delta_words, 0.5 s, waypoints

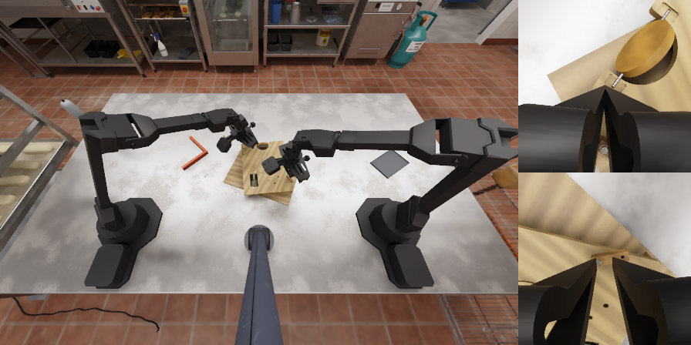R 119 586 329, 0 100 1, 39 0 -92, 13. L -38 603 499, 27 94 21, 62 0 -78, 0. Head 0 60. Camera 1412, 0 87 50, 100 0 0

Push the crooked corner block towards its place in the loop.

R away 2 ccw 4 L right 0
